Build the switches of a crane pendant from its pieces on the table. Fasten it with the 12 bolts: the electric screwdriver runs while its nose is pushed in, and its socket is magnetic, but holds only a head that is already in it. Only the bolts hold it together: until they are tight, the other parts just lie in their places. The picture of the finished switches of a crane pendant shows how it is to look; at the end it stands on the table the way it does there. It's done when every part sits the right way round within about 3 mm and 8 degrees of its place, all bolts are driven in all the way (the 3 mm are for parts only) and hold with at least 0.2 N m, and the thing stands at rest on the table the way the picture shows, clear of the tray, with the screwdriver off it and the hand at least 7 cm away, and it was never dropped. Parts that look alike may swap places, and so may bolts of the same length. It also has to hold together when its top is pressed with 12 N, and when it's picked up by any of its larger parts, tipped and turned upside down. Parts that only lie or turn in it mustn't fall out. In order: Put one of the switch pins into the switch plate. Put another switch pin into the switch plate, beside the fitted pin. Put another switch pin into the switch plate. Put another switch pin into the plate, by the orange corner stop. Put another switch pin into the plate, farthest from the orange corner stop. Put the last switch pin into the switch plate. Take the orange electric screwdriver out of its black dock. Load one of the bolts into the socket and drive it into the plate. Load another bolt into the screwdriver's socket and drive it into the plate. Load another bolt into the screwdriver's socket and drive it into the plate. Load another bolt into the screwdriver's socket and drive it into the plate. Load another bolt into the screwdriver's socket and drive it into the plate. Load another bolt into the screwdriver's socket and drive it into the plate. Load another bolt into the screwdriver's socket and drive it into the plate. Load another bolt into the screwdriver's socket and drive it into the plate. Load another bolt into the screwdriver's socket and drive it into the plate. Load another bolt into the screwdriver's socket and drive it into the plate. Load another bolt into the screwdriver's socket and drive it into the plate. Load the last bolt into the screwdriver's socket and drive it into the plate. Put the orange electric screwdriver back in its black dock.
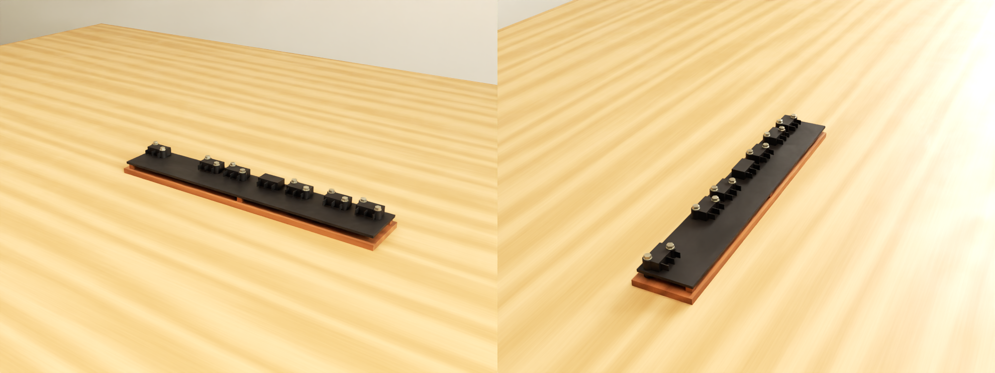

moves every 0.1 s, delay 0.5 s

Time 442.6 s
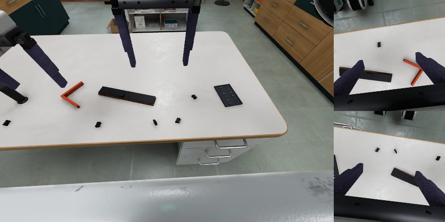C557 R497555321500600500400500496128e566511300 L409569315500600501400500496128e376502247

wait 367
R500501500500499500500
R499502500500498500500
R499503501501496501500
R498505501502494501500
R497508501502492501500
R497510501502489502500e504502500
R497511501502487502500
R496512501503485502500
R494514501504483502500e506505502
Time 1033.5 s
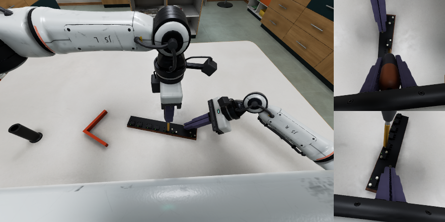C556 R521624313428570503504499600002e616582253 L502593308500600500505500400032e428524300

L499505501
hold
hold
L500505501
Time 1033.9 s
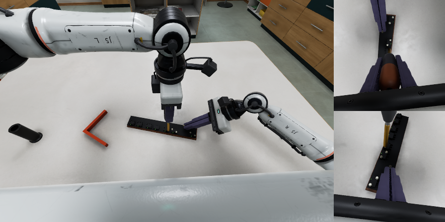C556 R521624313429570503504499600002e616582253 L502593308500600500505500400032e428524300

hold
L500505500
hold
L499505501
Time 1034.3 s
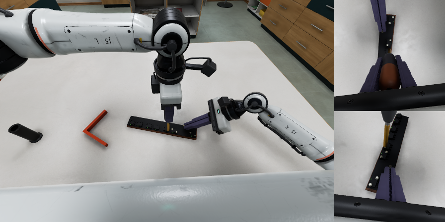C556 R521624313428570503504499600002e616582253 L502593308500600500505500400032e427525300

hold
L500506501
hold
hold
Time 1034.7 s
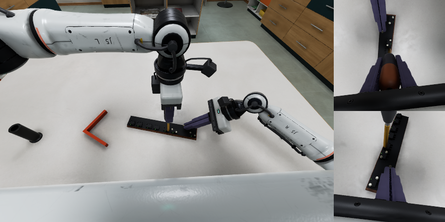C556 R521624313428570503504499600002e616582253 L502593308500600500505500400032e428525300

hold
hold
hold
hold
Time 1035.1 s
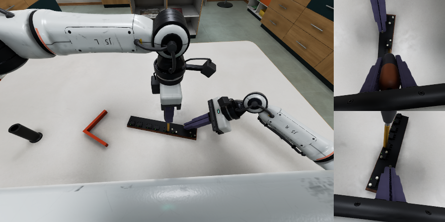C556 R521624313429570503504499600002e616582253 L502594308500600500505500400032e427525300

hold
L499506501
hold
hold
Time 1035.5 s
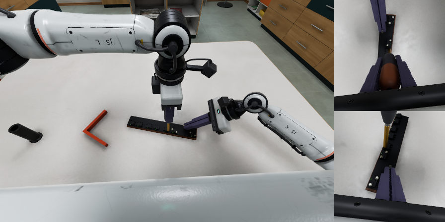C556 R521624313429570503504499600002e616582253 L502594308499600500505500400032e428525300

hold
hold
hold
hold
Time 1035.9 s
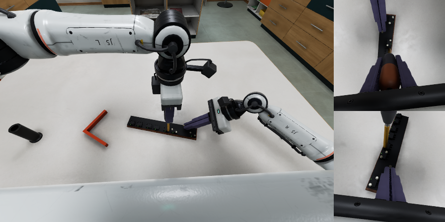C556 R521624313429570503504499600002e616582253 L502594308500600500505500400032e428525300

hold
hold
L500506501
hold
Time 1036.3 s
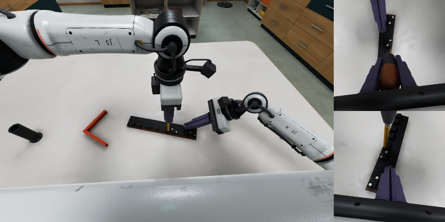C556 R521624313428570503504499600002e616582253 L502594308500600500505500400032e427525300

hold
hold
hold
hold
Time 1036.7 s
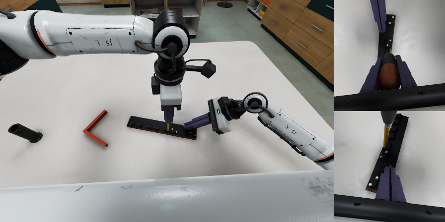C556 R521624313429570503504499600002e616582253 L502594308500600500505500400032e427525300

hold
hold
hold
L499506501
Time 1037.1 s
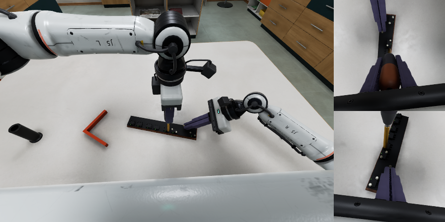C556 R521624313429570503504499600002e616582253 L502594308499600500505500400032e428525300

hold
hold
hold
hold
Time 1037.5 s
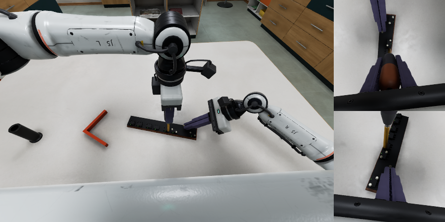C556 R521624313429570503504499600002e616582253 L502594308499600500505500400032e428525300

hold
hold
L500506500
hold
